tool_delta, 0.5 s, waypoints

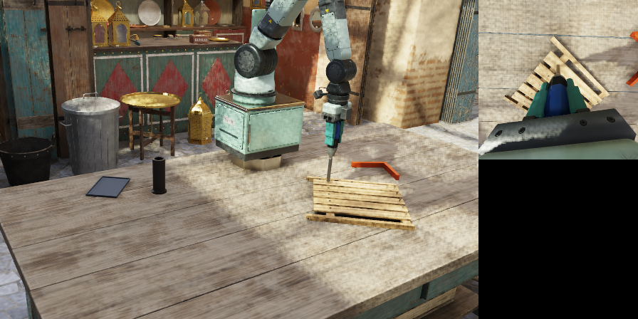R 324 477 1516, 0 100 0, 69 0 72, 32. Camera 645, 2 35 94, 100 -4 0

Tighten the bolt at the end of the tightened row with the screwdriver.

R500500504500500500490
